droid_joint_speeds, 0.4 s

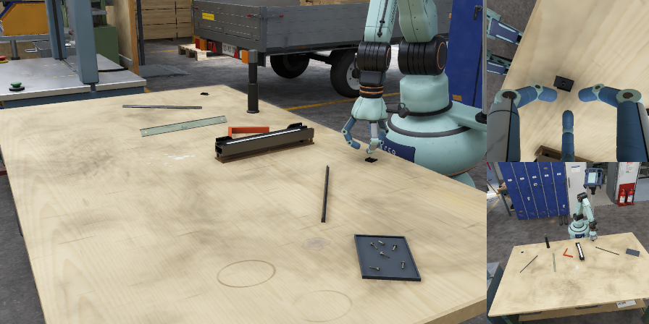R joints -26 11 133 -12 26 31, 284 147 30, 1 0 -100, 100 8 1, 36, tips 0 -26 133, 23 13 133, -22 13 133. Torso joints 155. Base. Camera 1192 1191 489, -43 -84 -34, -89 46 -1

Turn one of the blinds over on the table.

[-0.03, 0.09, -0.06, -0.01, -0.04, 1.22, 0.75, 0.000, 0.000, 0.000, 0.000, 0.000, 0.000, 0.000, 0.000, 0.000, 0.000, 0.000, 0.000, 0.000]
